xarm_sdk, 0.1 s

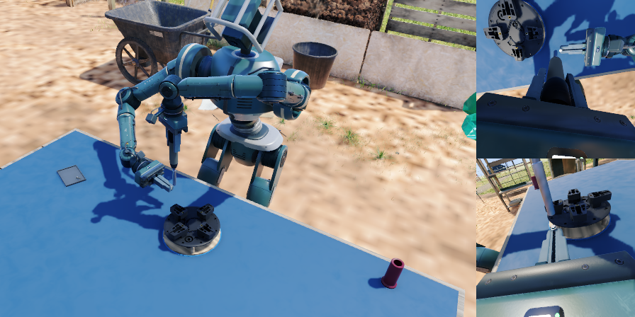R 415 -72 80, 9 98 -19, 100 -9 0, 3. L 418 -44 277, 0 0 -100, -41 -91 0, 35. Base. Camera 1268 615 980, -74 -36 -57, -48 87 7
right.set_servo_cartesian([415.1, -72.2, 80.3, -179.2, -78.8, 84.0])
right.set_gripper_position(20)
left.set_servo_cartesian([418.0, -43.9, 276.8, -180.0, 0.0, -24.1])
left.set_gripper_position(267)
base.move(0.0, 0.0, 0.0)

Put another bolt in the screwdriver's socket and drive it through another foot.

right.set_servo_cartesian([415.1, -72.3, 80.3, -179.3, -78.8, 84.1])
right.set_gripper_position(0)
left.set_servo_cartesian([417.3, -45.8, 276.8, -180.0, -0.1, -24.1])
left.set_gripper_position(2)
base.move(0.0, 0.2, 0.0)
